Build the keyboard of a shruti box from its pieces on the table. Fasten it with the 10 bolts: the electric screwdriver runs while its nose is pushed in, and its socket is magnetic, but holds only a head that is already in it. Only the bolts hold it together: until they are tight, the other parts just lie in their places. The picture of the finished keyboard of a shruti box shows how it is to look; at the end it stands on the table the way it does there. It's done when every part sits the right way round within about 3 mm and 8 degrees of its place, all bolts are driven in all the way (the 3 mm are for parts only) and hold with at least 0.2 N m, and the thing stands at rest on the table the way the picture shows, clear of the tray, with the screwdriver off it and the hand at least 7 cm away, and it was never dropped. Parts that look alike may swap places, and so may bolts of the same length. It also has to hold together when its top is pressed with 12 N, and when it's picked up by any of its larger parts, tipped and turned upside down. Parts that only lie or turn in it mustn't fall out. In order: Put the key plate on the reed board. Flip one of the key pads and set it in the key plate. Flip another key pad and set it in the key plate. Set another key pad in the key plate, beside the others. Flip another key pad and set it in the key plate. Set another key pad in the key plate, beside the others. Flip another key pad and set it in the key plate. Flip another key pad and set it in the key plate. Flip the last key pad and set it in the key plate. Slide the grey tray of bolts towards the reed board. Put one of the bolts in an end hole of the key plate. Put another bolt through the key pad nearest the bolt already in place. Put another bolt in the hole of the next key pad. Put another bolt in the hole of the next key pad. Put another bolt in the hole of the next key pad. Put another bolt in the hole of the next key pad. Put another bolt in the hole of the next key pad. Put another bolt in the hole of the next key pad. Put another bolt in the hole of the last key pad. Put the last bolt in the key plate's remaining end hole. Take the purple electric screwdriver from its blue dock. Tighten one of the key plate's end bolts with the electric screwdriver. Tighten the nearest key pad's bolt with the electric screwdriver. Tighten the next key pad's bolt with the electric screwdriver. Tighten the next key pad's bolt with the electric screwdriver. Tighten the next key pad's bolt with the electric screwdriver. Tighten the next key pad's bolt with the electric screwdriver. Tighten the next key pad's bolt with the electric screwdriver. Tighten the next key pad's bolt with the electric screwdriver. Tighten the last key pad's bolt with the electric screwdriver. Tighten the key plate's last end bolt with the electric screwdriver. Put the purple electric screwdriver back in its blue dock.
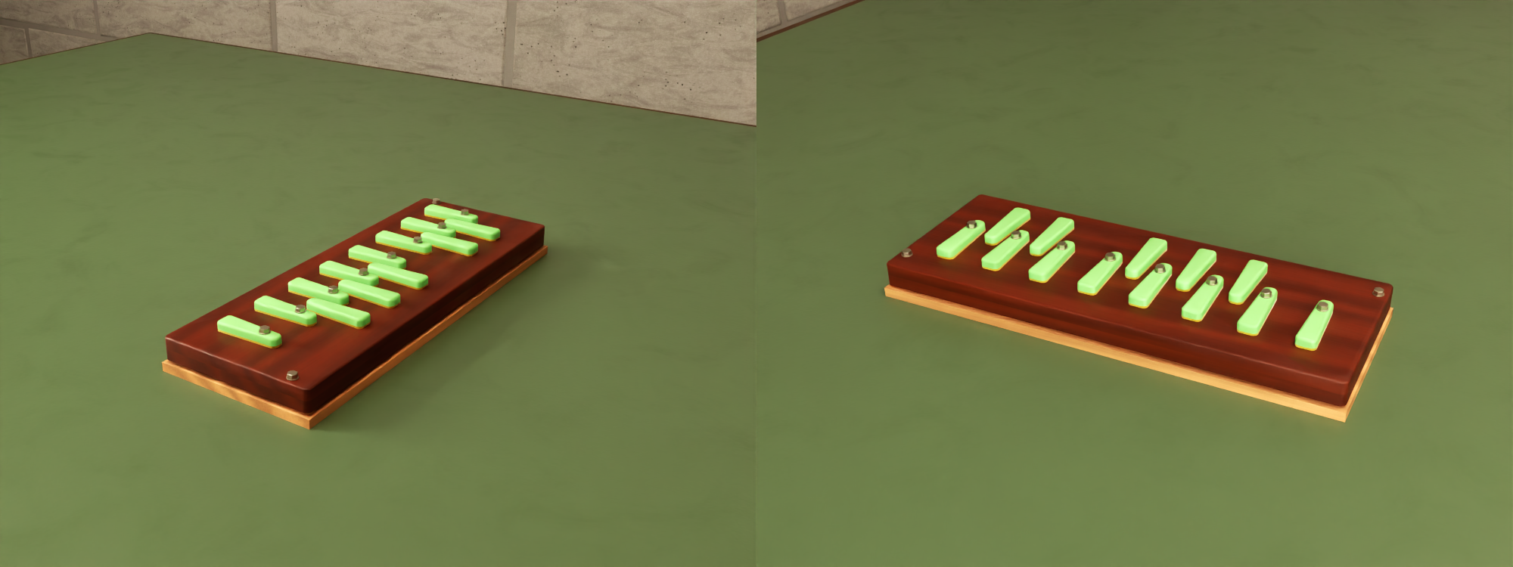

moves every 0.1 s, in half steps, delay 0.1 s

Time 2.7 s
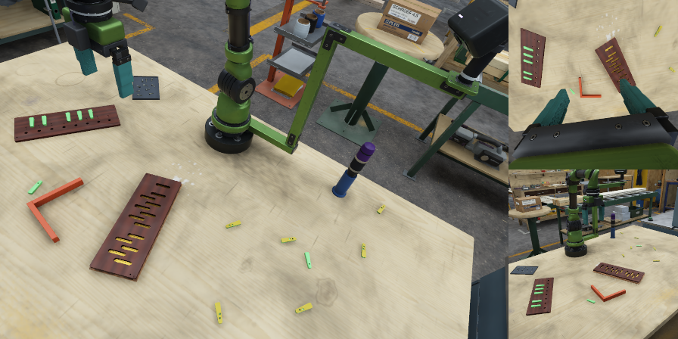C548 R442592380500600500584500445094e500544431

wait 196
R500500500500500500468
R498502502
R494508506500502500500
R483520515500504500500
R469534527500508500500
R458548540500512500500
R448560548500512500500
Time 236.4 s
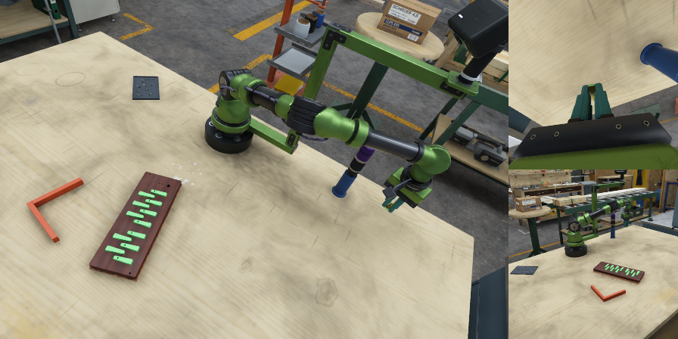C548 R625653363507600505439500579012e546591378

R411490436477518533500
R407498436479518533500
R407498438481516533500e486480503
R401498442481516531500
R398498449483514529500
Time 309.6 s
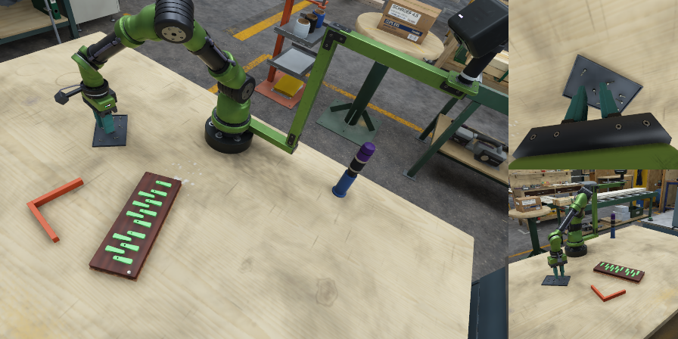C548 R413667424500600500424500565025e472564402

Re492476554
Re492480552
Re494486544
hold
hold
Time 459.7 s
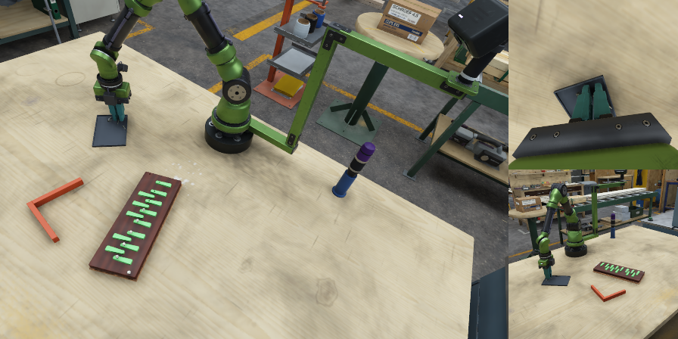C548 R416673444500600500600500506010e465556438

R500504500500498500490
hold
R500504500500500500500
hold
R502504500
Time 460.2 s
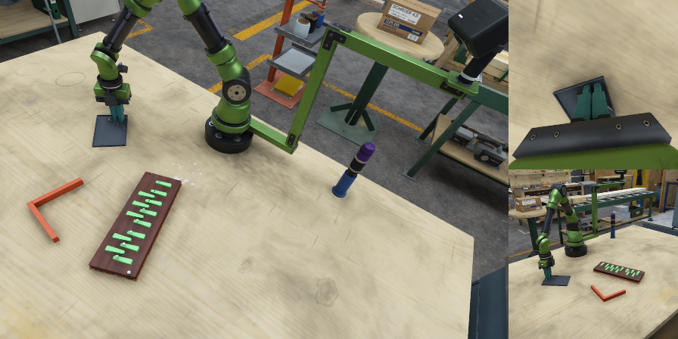C548 R416674444500600500600500507006e465556438

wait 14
R502502500
R504494494502504500500
R507482488506510500500
R515468473516524499500
R524460457526540497500
R533462442534552494500
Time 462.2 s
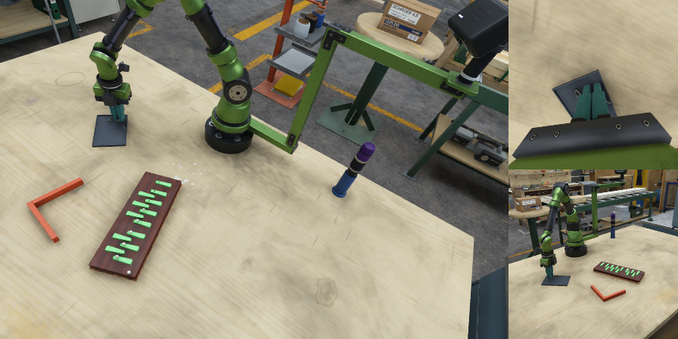C548 R418670441500600506600500497006e469554434

R541468432538558490500
R543476426537562486500
R542486422533562482500e490534422
R544494416527564481500
R544498410519566483500
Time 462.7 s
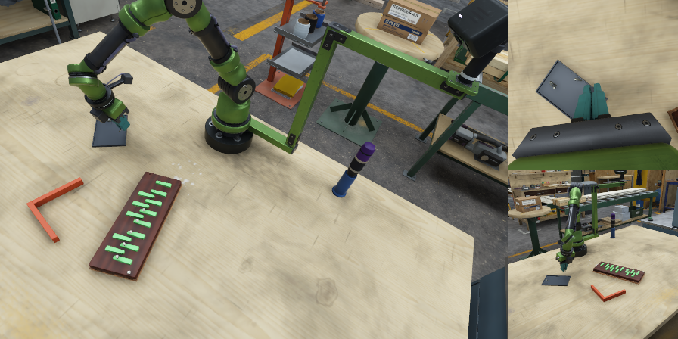C548 R428662422521592533584500446006e473557413

R546498410513568485500
R550498408509568484500
R552498412509564474500
R552496420510560463500
R549494428510554453500
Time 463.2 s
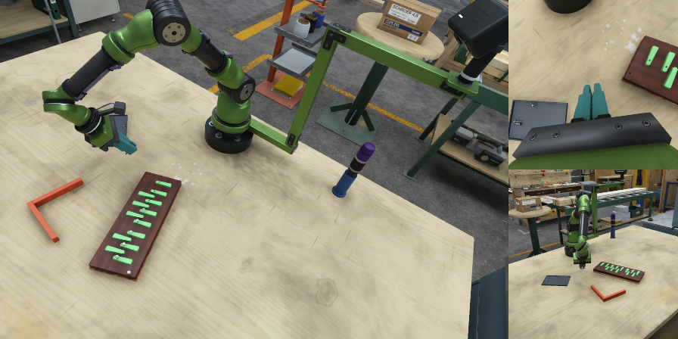C548 R441661397556580522536501407006e468567402

R545492430506550448500
R543488426500552448500
R540486420496554448500
R536486418492554452500
R532488418488554459500
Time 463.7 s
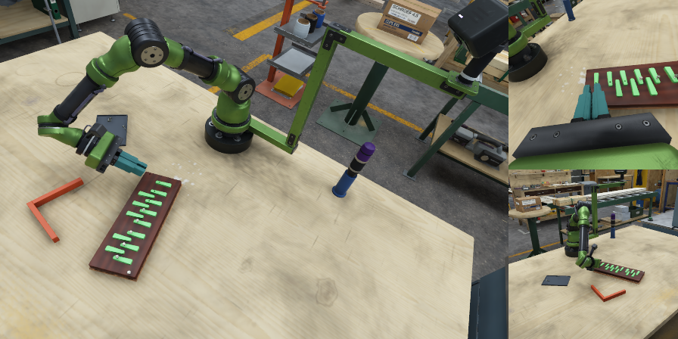C548 R455658374590540483482500402006e456581400

R527496431489548468500
R520506449491536480500
R511512471494522490500
R505516488
R502514496498502498500
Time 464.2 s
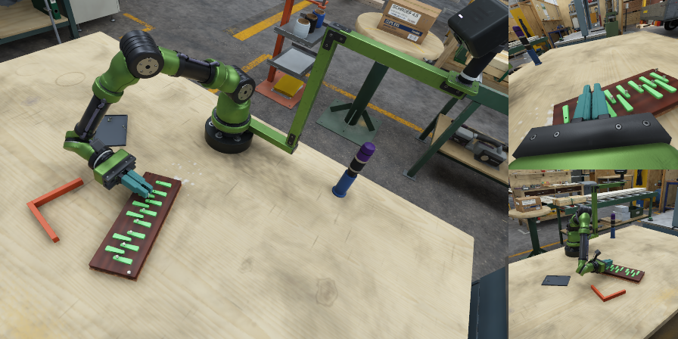C548 R461659360586518451451501413006e455585397

hold
hold
hold
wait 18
R500502500
R500504500
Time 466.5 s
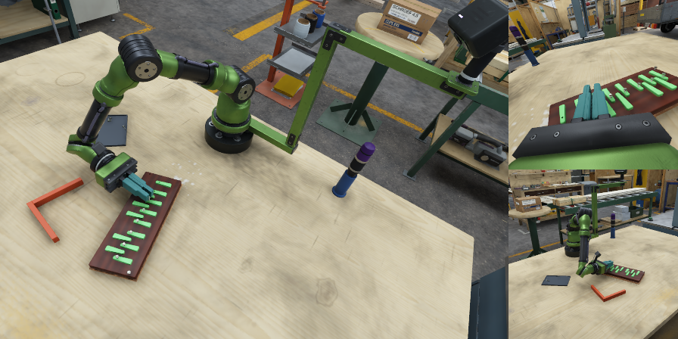C548 R461660360586517451450500413006e454586397

R500506500
hold
R498504500
hold
hold
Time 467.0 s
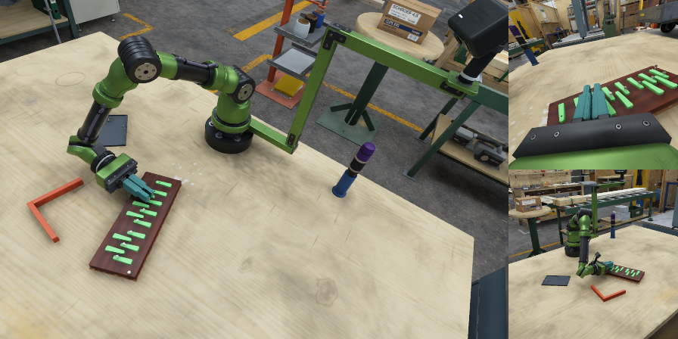C548 R461661360586517451450500413006e454587397

hold
hold
hold
hold
hold
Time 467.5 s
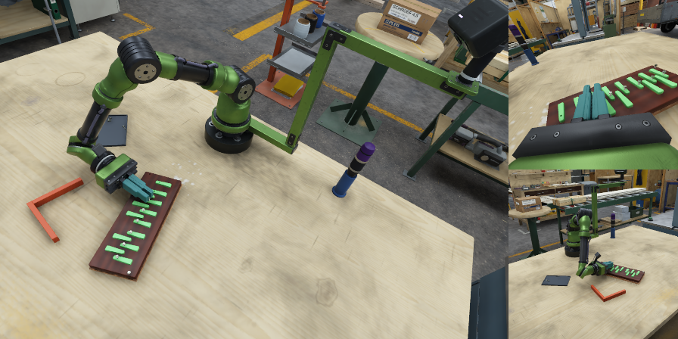C548 R461661360586517451450500413006e454587397

hold
hold
hold
hold
hold
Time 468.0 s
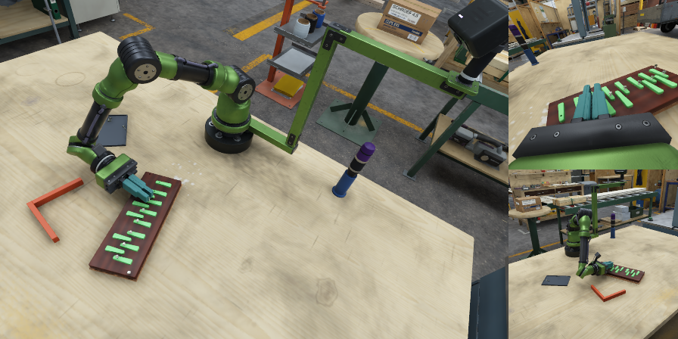C548 R461661360586517451450500413006e454587397

hold
R500502500
R500504500
R500506500
R500508500
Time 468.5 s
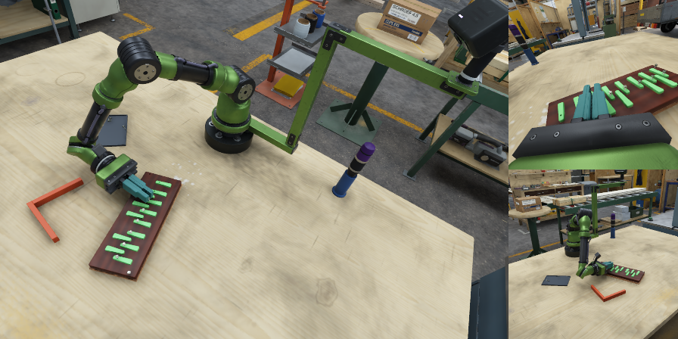C548 R461662360586517451450500413006e454588397

R502506500
R502504500
R500504500
hold
hold
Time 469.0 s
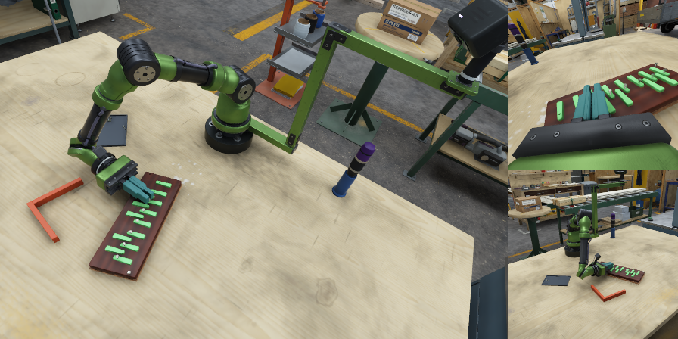C548 R461663360586517451450500413006e453588397

hold
hold
hold
hold
hold
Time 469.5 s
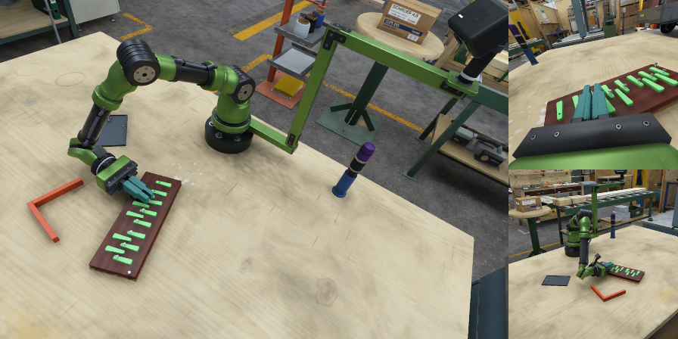C548 R461663360586516451450500413006e453588397

hold
hold
hold
hold
hold
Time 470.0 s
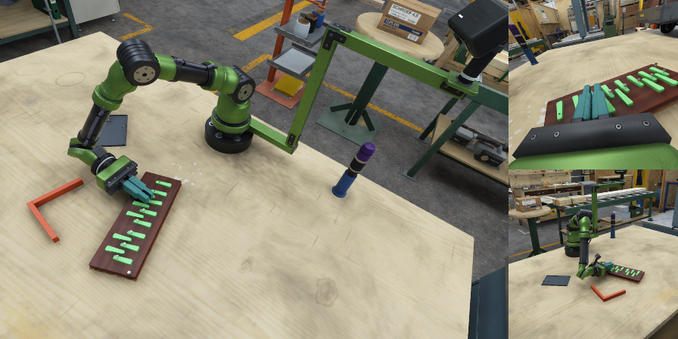C548 R461663360586516451450500413006e453588397

R502502502
hold
R500504502
hold
hold
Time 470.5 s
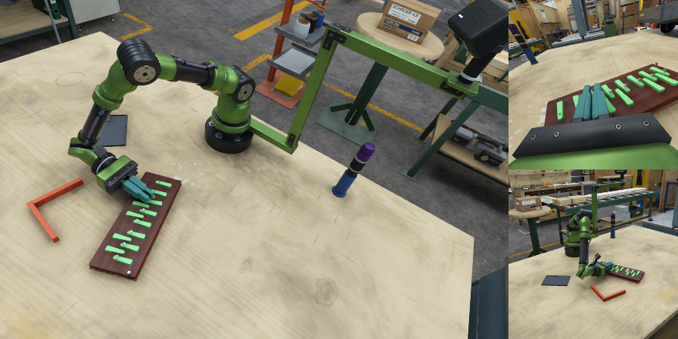C548 R461663360586517451450500413006e453588397

R500502500
hold
hold
hold
hold
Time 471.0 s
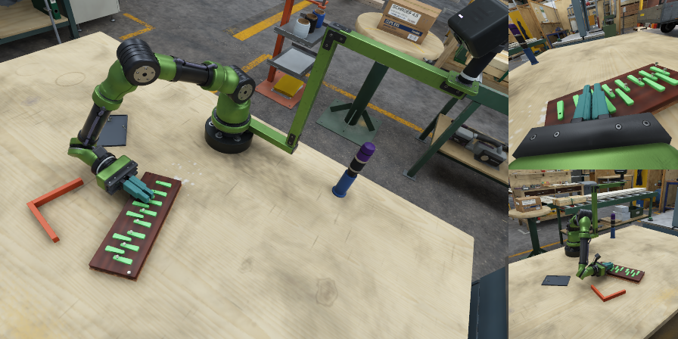C548 R461663360586517451450500413006e453588397

hold
hold
hold
hold
hold
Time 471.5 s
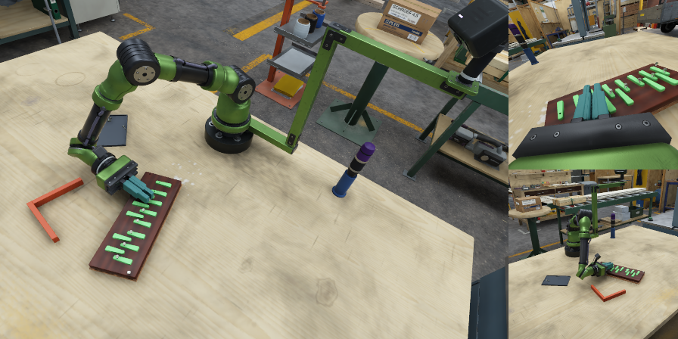C548 R461663360586517451450500413006e453588397

hold
hold
hold
hold
hold
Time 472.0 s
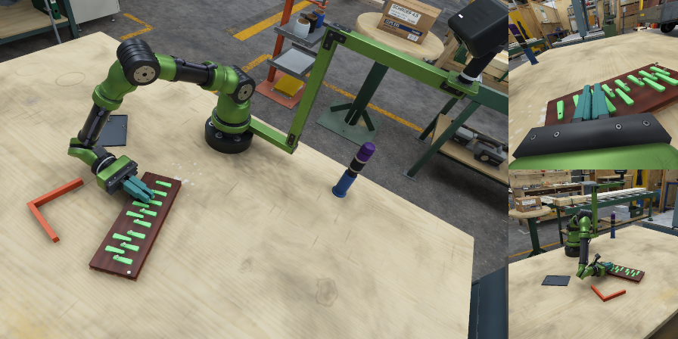C548 R461663360586517451450500413006e453588397

hold
hold
hold
hold
hold
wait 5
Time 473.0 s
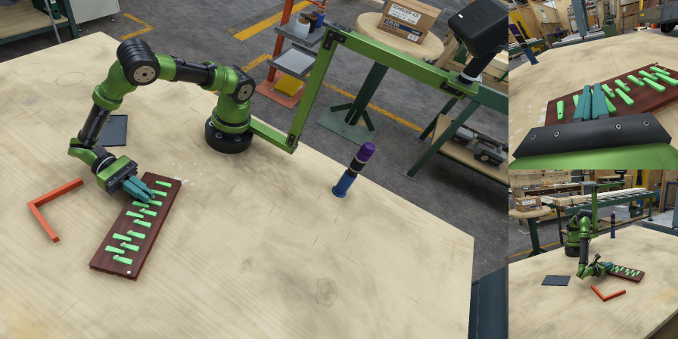C548 R461663360586517451450500413006e453588397

hold
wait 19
R500502500500500502514
R500502500500500502507
hold
hold
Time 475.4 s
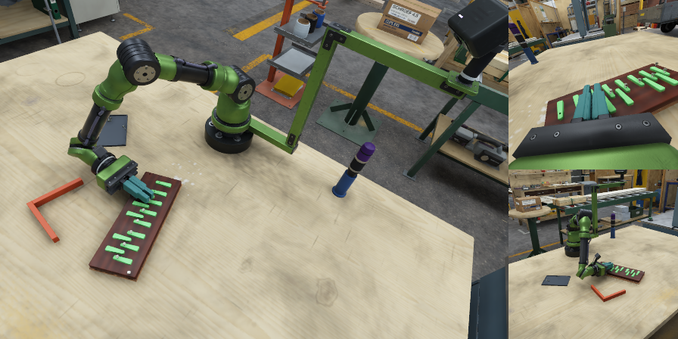C548 R461663360586517451451500413013e453588397

hold
hold
R500496500
R498490504502502502500
R494482510506504508512e518474497
